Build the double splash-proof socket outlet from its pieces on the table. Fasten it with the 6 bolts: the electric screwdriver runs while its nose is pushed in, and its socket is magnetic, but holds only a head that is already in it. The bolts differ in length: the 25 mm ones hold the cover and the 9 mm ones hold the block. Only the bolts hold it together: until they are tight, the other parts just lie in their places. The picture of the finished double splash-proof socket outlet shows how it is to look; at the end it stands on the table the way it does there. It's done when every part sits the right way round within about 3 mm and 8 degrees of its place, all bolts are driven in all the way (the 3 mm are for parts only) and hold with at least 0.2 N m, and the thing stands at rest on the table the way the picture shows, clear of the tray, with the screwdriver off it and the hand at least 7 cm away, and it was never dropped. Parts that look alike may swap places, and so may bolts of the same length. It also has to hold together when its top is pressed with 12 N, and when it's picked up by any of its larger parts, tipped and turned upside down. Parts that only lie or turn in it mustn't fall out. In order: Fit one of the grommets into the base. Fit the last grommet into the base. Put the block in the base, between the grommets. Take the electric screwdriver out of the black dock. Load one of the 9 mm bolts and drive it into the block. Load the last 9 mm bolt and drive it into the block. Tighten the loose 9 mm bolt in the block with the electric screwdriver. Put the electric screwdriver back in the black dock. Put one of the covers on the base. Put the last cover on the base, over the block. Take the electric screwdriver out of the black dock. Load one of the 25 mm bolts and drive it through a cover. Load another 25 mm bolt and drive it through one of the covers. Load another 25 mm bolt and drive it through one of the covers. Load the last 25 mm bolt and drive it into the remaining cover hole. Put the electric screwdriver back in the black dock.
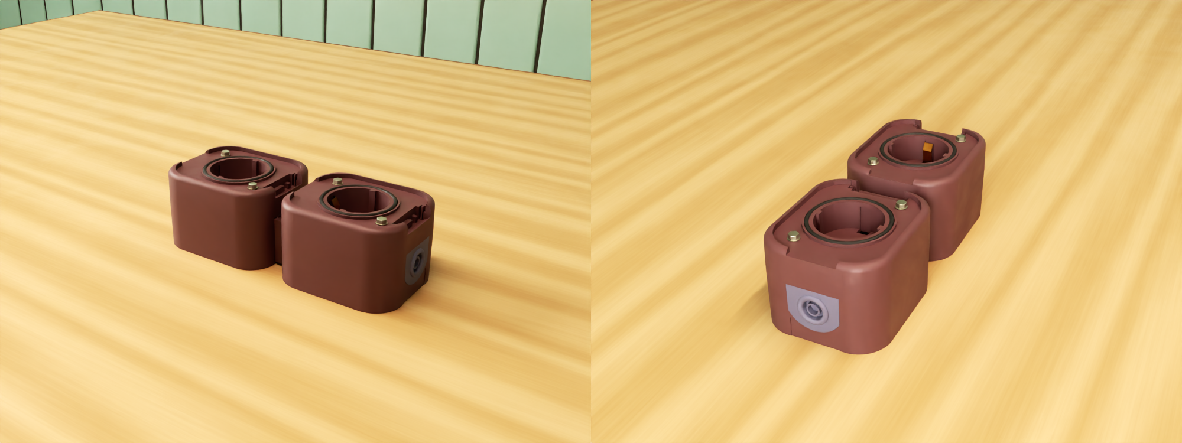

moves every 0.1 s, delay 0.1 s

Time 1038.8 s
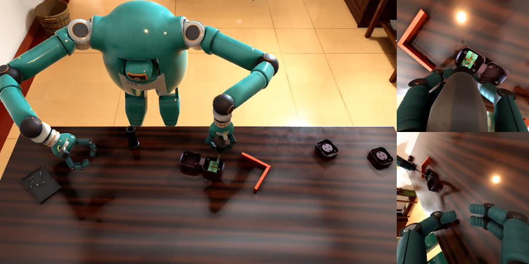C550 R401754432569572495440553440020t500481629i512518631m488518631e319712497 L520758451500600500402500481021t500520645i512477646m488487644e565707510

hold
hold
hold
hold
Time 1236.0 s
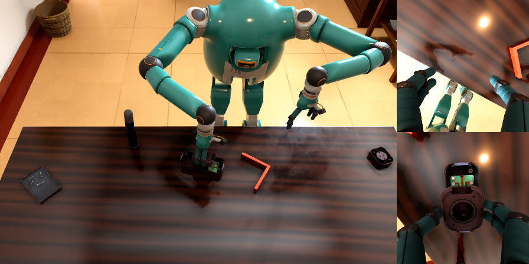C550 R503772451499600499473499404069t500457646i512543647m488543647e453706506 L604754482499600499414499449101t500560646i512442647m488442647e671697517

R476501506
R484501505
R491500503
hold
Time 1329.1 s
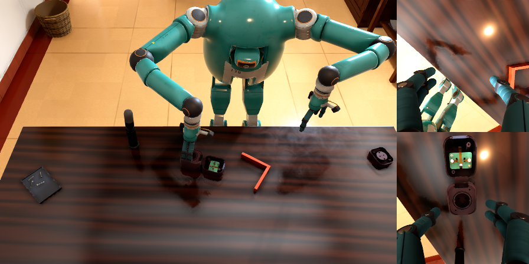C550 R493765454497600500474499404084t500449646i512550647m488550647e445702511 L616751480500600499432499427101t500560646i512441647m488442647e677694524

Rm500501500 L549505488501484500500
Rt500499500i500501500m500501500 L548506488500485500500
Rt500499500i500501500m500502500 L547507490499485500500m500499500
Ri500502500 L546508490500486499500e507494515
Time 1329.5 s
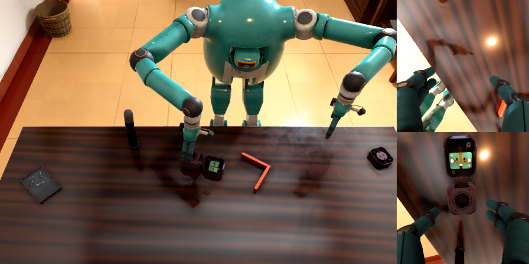C550 R493765454497600500473499404087t500447646i512551647m488551647e445702511 L637753474499600500453500412101t500560646i512441647m488442647e683692533

Rt500498500 L546509489500487499500
Rm500501500 L547510489500486499500
Ri500502500m500502500 L547513491500486500500
R500499500 L547512491499486500500
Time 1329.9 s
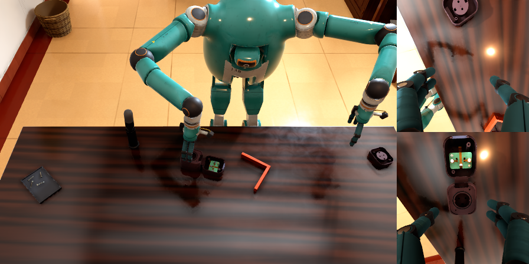C550 R492766454497600500473499404090t500446646i512553647m488553647e445702511 L658757470500600500473500404102t500560646i512441647m488441647e686691538

Rt500499500 L548513491500485499500
L546516490500484499500
Rt500498500i500501500m500501500 L544519490500483499500
L540524491500481499500
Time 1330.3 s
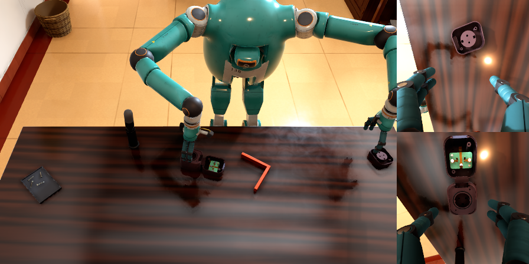C550 R492765455497600500473499404092t500445646i512554647m488554647e445702511 L679763466500600500496500400102t500560646i512441647m488441647e686694539

L534527492500478499500
L524524494500481499500
L513517496500487500500
L506510498499492500500
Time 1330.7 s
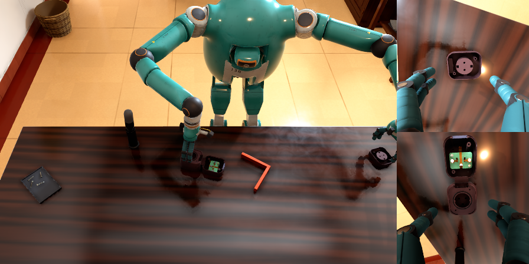C550 R493765454497600500474499404094t500444646i512555647m488555647e445702511 L694774462500600501525501403102t500560646i512441647m488441647e684701534

hold
L500500500500500499500
L499500500
hold
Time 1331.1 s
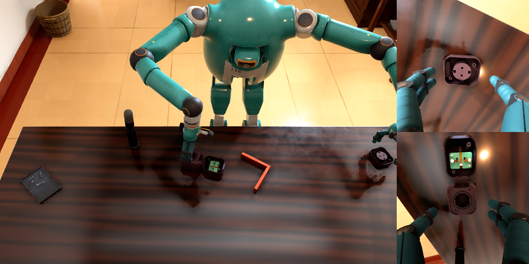C550 R492765455497600500474499404094t500444646i512555647m488555647e445702511 L695776462500600500532500405102t500560646i512441647m488441647e684702533

hold
hold
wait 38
L500505501
L500512502
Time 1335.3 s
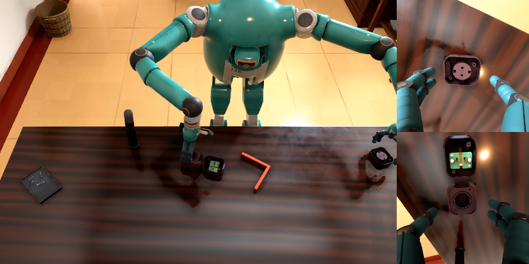C550 R492765454497600500474499404094t500444646i512555647m488555647e445702511 L695777462500600500532500405102t500560646i512441647m488441647e684702533

L500517502
L501519501
L501517501
L500512500
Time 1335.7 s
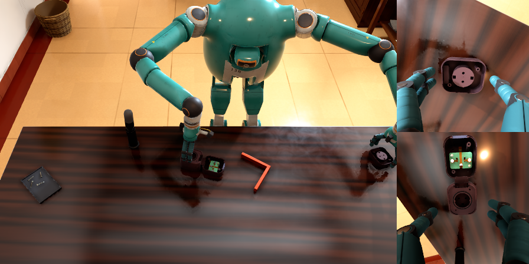C550 R492765454497600500474499404094t500444646i512555647m488555647e445702511 L695784463500600501532500405102t500560646i512441647m488441647e683705533

L500507501
hold
L500500500
hold
hold
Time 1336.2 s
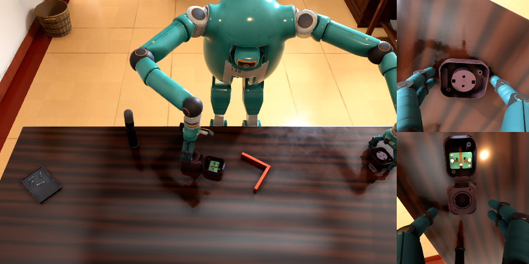C550 R492765454497600500474499404094t500444646i512555647m488555647e445702511 L695787463500600500532500405102t500560646i512441647m488441647e683707533

hold
Lt500499500
Lt500491500i500508500m500508500
Lt500488500i500511500m500511500
Li500511500m500511500
Lt500503500i500499500m500499500
Lt500501500i500501500m500499500
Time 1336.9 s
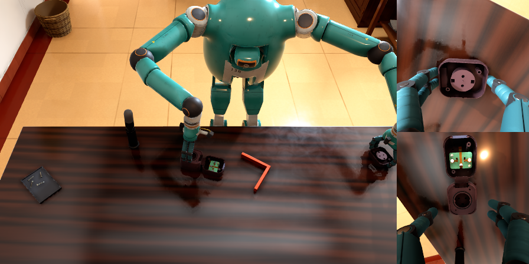C550 R492765454497600500473499404094t500444646i512555647m488555647e445702511 L695787463500600500532500405084t500551646i512450647m488450647e683707533

Lt500497500i500502500m500502500
Lt500493500i500505500m500505500
Lt500493500i500506500m500506500
Lt500493500i500507500m500506500
hold
Lm500506500
Lt500493500
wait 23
R500499500500500498500 L500499500
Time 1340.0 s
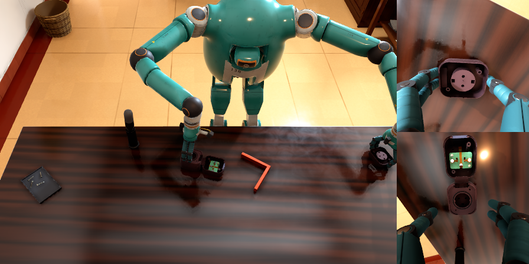C550 R492765454497600500474499404094t500444646i512555647m488555647e445702511 L695787463500600500532500405082t500550646i512451647m488451647e683707533

R501497500500500496500 L500496500
R502493501500499493500 L498490499
R504488503500497489500 L496480500
R508485506500497486500 L491471501500498504500
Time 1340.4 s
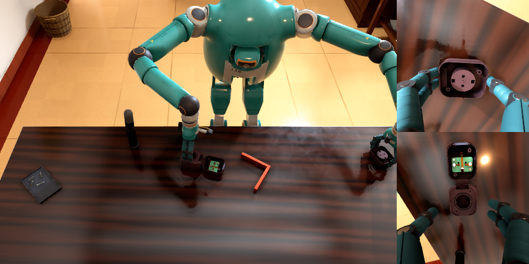C550 R493763455506600500475501403094t500444646i512555647m488555647e444701512 L695783462500600500532500405082t500550646i512451647m488451647e683706533

R513484508499497485500 L483466502501493512500
R517484509499497485500 L475467503502488519500e502488503
R519484509500497486500 L470472504503485523500
R520485510500497487500 L465475504504484525500
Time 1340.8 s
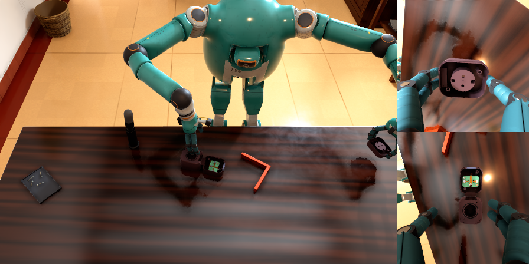C550 R500756458527596499480505402094t500444646i512555647m488555647e438701517 L686769464480598501543509410082t500550646i512451647m488451647e685700535

R520486510499498488500 L461478505506485525500
R520486510499498489500 L458479505507486524500
R521487510500498489500 L455482505508487523500
R521487509499498489500 L455485505508489522500
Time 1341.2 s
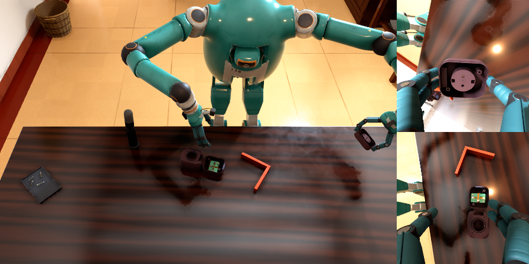C550 R510749463544590499485507401094t500444646i512555647m488555647e436702519 L667759466446584501554535424082t500550646i512451647m488451647e686699537

R521488509499498490500 L454487506508490521500
R521488509499498490500 L454488506509491520500
R523488510499498490500 L454489506509491520500
R523489510499498490500 L454490506509492519500e502503504
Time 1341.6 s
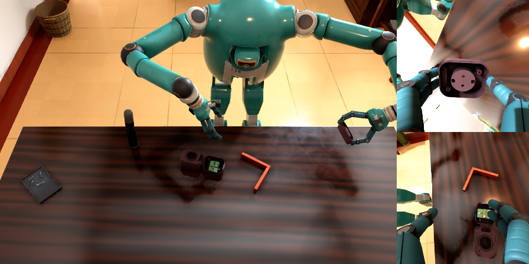C550 R520744467557582499488507401094t500444646i512555647m488555647e435703521 L646753468423564501550561438082t500550646i512451647m488451647e687701540

R524489509499498490500 L454490507510494519500
R523490508499499490500 L453491506510494519500
R523492509499499490500e499505499 L452493506511495519500
R523492510499498490500 L452492506511496519500
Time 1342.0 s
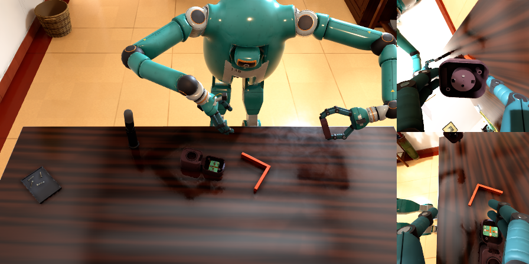C550 R530739470568573499492507401094t500444646i512555647m488555647e435706521 L625748471408540500535581453082t500550646i512451647m488451647e688703542

R523492509498498489500 L452493505511497519500
R524491508498499489500 L453491504511497519500e494518493
R525495508499499489500 L452494505512498519500
R525494507498499488500 L452493505512499519500
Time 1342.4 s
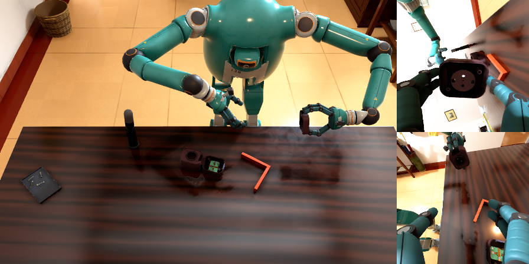C550 R541735474579561499495505400094t500444646i512555647m488555647e436709520 L604744474401512500512595470082t500550646i512451647m488451647e686712540

R525497507498498487500 L451495506513500520500
R525498506497498487500 L452493506513500520500
R525502504497499486500 L454496506512501520500
R521503503498499487500 L461497506510502518500
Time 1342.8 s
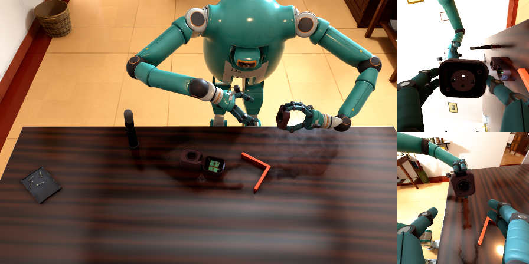C550 R553733477589545499498502400094t500444646i512555647m488555647e438717519 L582741476402482500482598490082t500550646i512452647m488451647e681726535

R514502502498499491500 L472498504508502513500
R508500501499500494500 L484497502505501507500
L494499501
hold
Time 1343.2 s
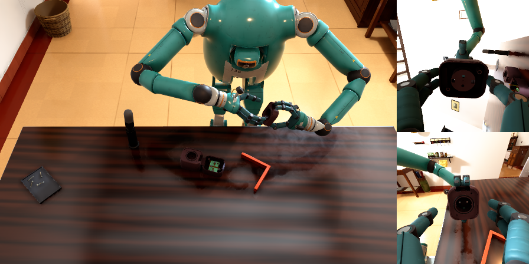C550 R558734478594533499499500400094t500444646i512555647m488555647e442726519 L572739478406466499466594500082t500550646i512452647m488451647e673738532

hold
hold
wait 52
R502502500
R505504500t500502500
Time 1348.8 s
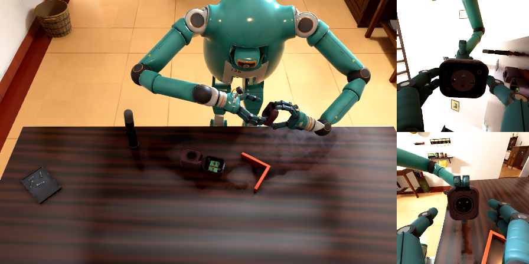C550 R558734478594533499499500400094t500444646i512555647m488555647e442726519 L572740478406467499467594500082t500550646i512452647m488451647e673738532

R510506499t500504500i500499500m500499500
R515507498499499500500t500507500i500496500m500496500
R517507499t500512500i500492500m500492500
R515506500t500518499i500487500m500487500
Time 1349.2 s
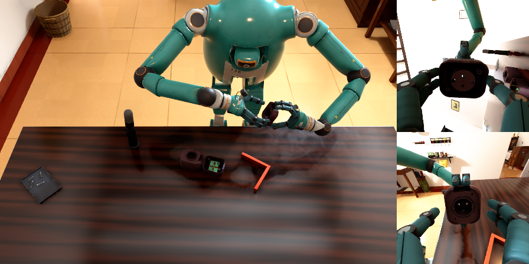C550 R563737477594533500500499400087t500449646i512553647m488553647e445728517 L572740478406467499467594500082t500550646i512452647m488451647e673738532

R510504500t500511500i500491500m500491500
R507502500t500491500i500504500m500504500
R504502500t500487500i500508500m500508500
R502501500t500487499
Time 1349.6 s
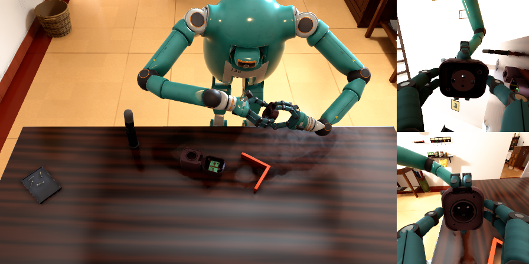C550 R567738477594533500500499400077t500453646i512547647m488547647e448729515 L572740478406467499467594500082t500550646i512452647m488451647e673738533

Rt500495499i500503499m500503499
Rt500501500
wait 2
Rt500502500i500498500m500498500
Rt500510500i500490500m500490500
Rt500502500i500498500m500498500
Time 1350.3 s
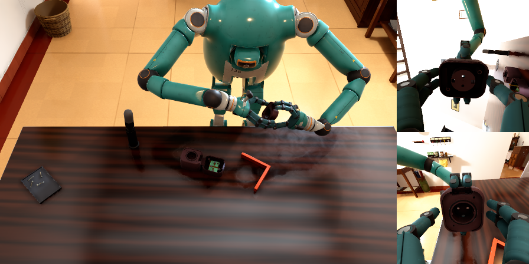C550 R568738477594533500500499400087t500447646i512552646m488552646e448729515 L572740478406467499467594500082t500550646i512452647m488451647e673738532

Rt500505500i500496500m500496500
Rt500506500i500496501m500496501
Ri500495500m500495500
Rt500506500i500495500m500495500
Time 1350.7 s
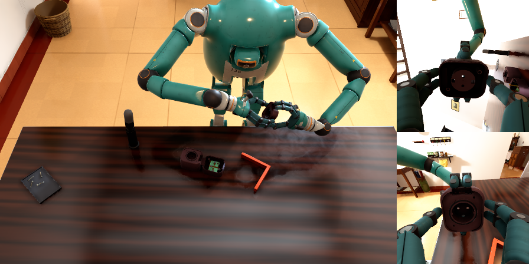C550 R568738477594533500500499400075t500454646i512546646m488546646e448729515 L572740478406467499467594500082t500550646i512452647m488451647e673738532

Rt500507500i500493500m500493500
Rt500507499
Rt500507499
hold
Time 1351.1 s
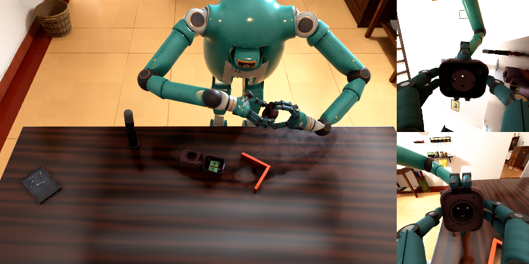C550 R568738477594533500500499400070t500456646i512543647m488543647e448729515 L572740478406467499467594500082t500550646i512452647m488451647e673738532

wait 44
Lt500496500i500503500m500503500
Lt500499500i500501500m500501500
Lt500501500i500499500m500499500
Lt500502500i500497500m500497500
Lt500504500i500496500m500496500
Lt500506500i500493500m500493500
Lt500507500i500492500m500493500
Lm500494500
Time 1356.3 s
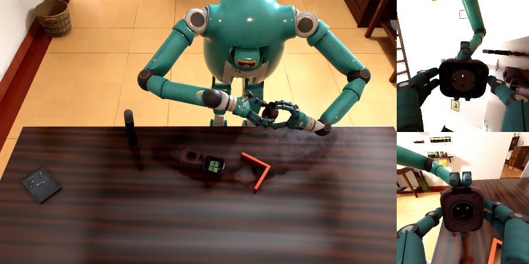C550 R568739477594533500500499400069t500456645i512543647m488543647e448729515 L572740478406467499467594500090t500555646i512447647m488447647e673738532

hold
Rm500494499
hold
hold
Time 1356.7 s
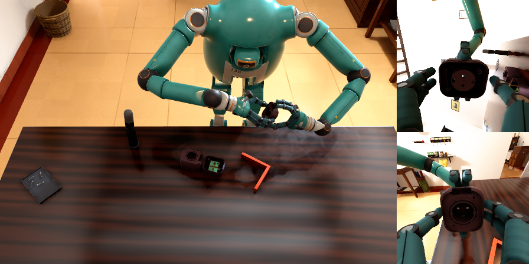C550 R568739477594533500500499400069t500456645i512543647m488543647e448729515 L572740478406467499467594500101t500559646i512442647m488442647e673738532

hold
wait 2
Ri500494499
hold
hold
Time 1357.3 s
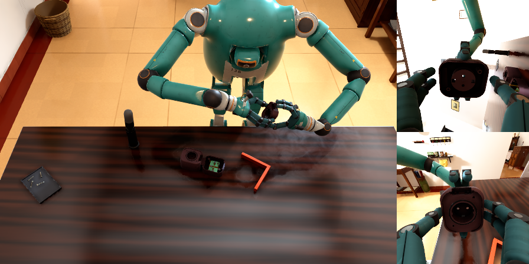C550 R568738477594533500500499400069t500456645i512543647m488543646e448729515 L572740478406467499467594500101t500560646i512442647m488442647e673738532

Rt500508500
hold
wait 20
L502501500
L505502500
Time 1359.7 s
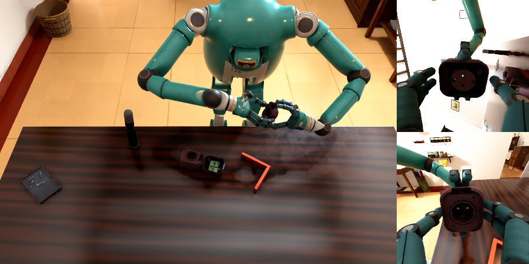C550 R568738477594533500500499400069t500456646i512543646m488543646e448729515 L572740478406467499467594500101t500560646i512442647m488442647e673738532

L512505500
L523508500500500499500
R498500499500500501500 L528509500498499494500
R494502496501501504500 L524507500495499483500
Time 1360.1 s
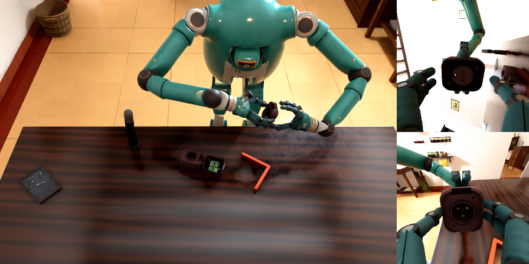C550 R568739477594533500500499400069t500456646i512543646m488543646e448729515 L578742478406467499467594500101t500560646i512442647m488442647e675737534

R487504492502501509500e494480495 L519504501493499474500
R477508487503501515500 L515502502492500470500
R470511483504502519500 L512503503493501469500
R467512480504503521500 L512501502492501469500
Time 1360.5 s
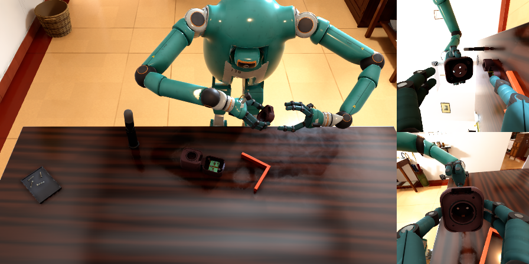C550 R562741474589546500499502400069t500456646i512543646m488543646e446722513 L586745478400500500500600490101t500560646i512441647m488441647e684720537

R467514480503503521500 L513503503492502469500
R467514480503503521500 L513504504493503470500
R467515480503504520500 L512504503494504470500
R467515479502504520500 L511504503494505469500
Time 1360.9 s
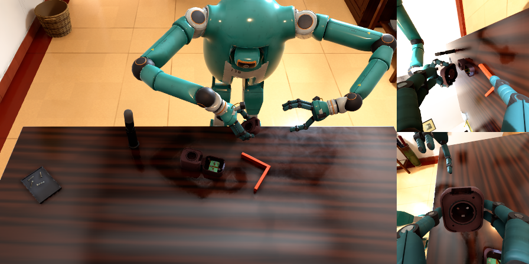C550 R547747465571571500493507400069t500456646i512543646m488543646e446711511 L592747480411545499544587478101t500560646i512441647m488441647e686700538

R467517479502504521500 L511505503494506469500
R468518480502504521500 L511505503495506469500
R469520481502505522500 L509505503495507469500
R471521482501505524500 L508504502496507469500e483486476
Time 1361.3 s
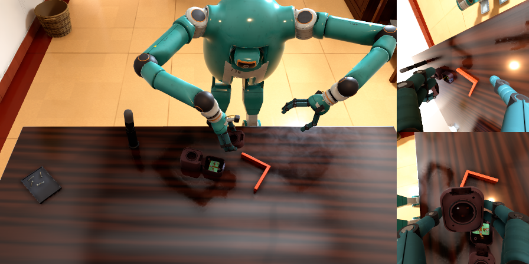C550 R531755457546589499485507401069t500456646i512543646m488543646e449705508 L598750481440580500575557467101t500560646i512441647m488441647e683690534

R474523484501506524500e522490487 L508505502497507469500
R479525487501506524500 L508505503498508470500
R484523490500505521500 L506504502499507474500
R491522495500503513500 L504505502500505482500
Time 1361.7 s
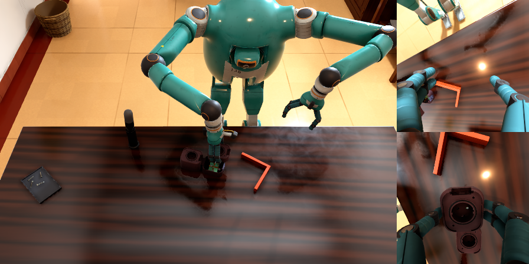C550 R519765449512599499474502403069t500456646i512543646m488543646e458701502 L602752482481598499588516455101t500560646i512441647m488441647e675684523

R496513497499501505500 L502502501500503489500
R499506500500500502500 L501500501500501495500
R500502500
hold
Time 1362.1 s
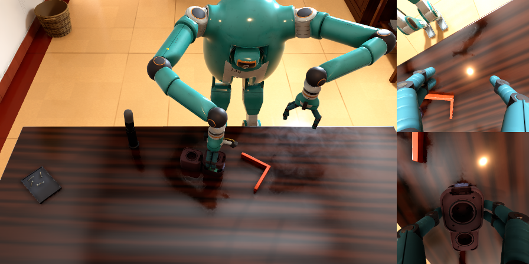C550 R516772448500600499472499404069t500456646i512543646m488543646e463703500 L604754482501600500587499451101t500560646i512441647m488441647e669683517

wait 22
Rm500495500
hold
hold
hold
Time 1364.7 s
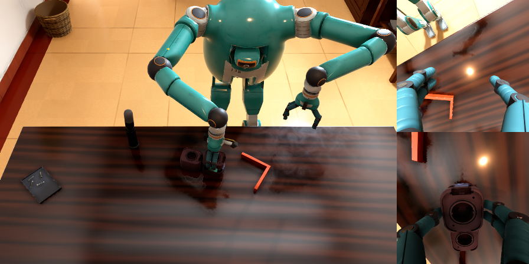C550 R516772448500600499472499404069t500456646i512543646m488543646e463703500 L604754483500600500587500451101t500560646i512441647m488441647e669683517

Rm500494500
hold
hold
hold
hold
hold
hold
hold
hold
hold
hold
hold
hold
hold
hold
hold
hold
hold
hold
hold
hold
hold
hold
hold
hold
hold
hold
hold
hold
hold
hold
hold
hold
Ri500494500
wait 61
Rt500508499
hold
hold
Rt500507499
hold
hold
hold
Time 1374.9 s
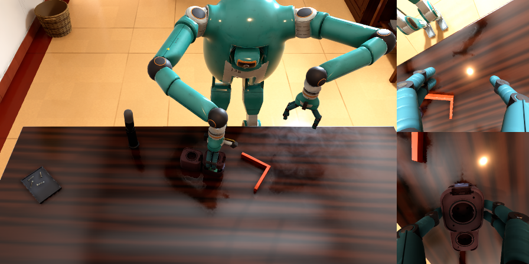C550 R516772448500600499472499404069t500456645i512543646m488543647e463703500 L604754483500600500587500451101t500560646i512441647m488441647e669683517

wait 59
R500501501501499500500
R500502501
R500503500
R500503500
R500503500
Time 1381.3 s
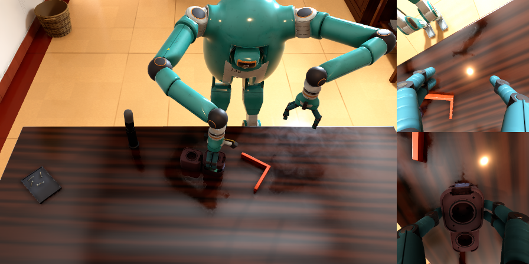C550 R516773448500600500473500404069t500456645i512543646m488543647e463704500 L604754483500600500587500451101t500560646i512441647m488441647e669683517

R500503500
R500503500
hold
R500501499
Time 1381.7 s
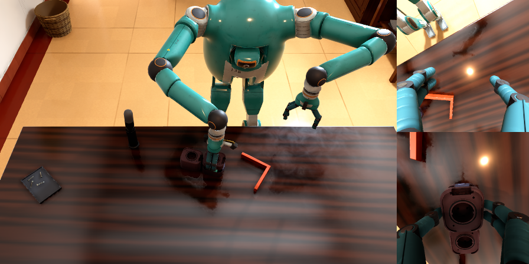C550 R516774448500600500473500404069t500456645i512543646m488543647e463704500 L604754483500600500587500451101t500560646i512441647m488441647e669683517

R500502499
R501502500
hold
R500501500
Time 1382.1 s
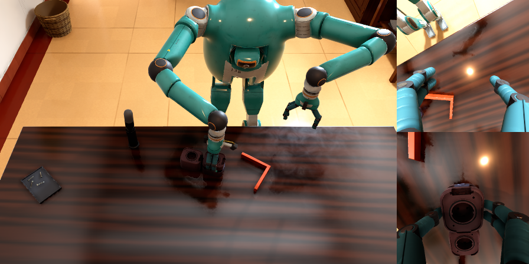C550 R516775448500600500473500404069t500456645i512543646m488543647e464705500 L604754482500600500587500451101t500560646i512441647m488441647e669683517

hold
R500502500
hold
R500501501
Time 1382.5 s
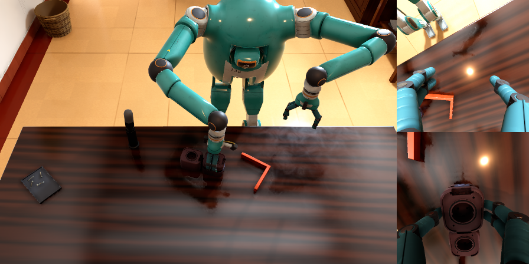C550 R516776448500600500473500404069t500456645i512543646m488543647e464705500 L604754483500600500587500451101t500560646i512441647m488441647e669683517

R500501501
hold
hold
R500500500
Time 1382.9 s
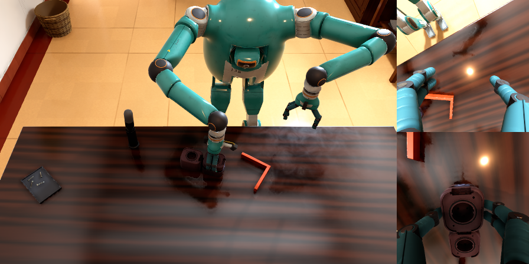C550 R516776448500600500473500404069t500456645i512543646m488543647e464705500 L604754482500600500587500451101t500560646i512441647m488441647e669683517

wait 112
Rt500507500
hold
hold
hold
hold
hold
hold
hold
hold
hold
hold
hold
hold
hold
hold
hold
hold
hold
hold
hold
hold
hold
hold
hold
hold
hold
hold
hold
hold
hold
hold
hold
hold
hold
hold
hold
hold
hold
hold
hold
hold
hold
hold
hold
hold
hold
hold
hold
hold
hold
hold
hold
hold
hold
hold
hold
hold
hold
hold
hold
hold
hold
hold
hold
hold
hold
hold
hold
hold
hold
hold
hold
hold
hold
hold
hold
R499500500499500498500
R499501501499500496500
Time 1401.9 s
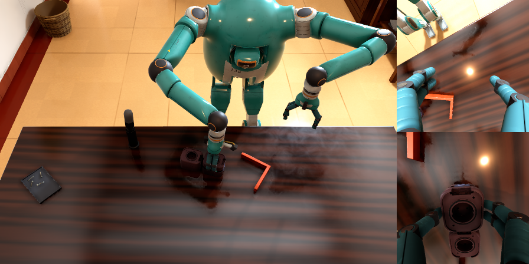C550 R516776448500600500473500404069t500456645i512543646m488543647e464705500 L604754482500600500587500451101t500560646i512441647m488441647e669683517

R499502501498500494500
R499502500497500494500
R499501500498500495500
R499501500499500496500
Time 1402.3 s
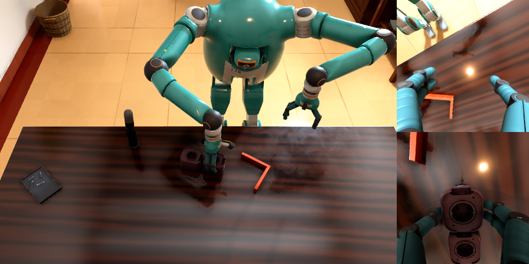C550 R515777448508600496473499404069t500456646i512543646m488543647e459706502 L604754483500600500587500451101t500560646i512441647m488441647e669683517

hold
hold
hold
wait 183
R501500500500499500500
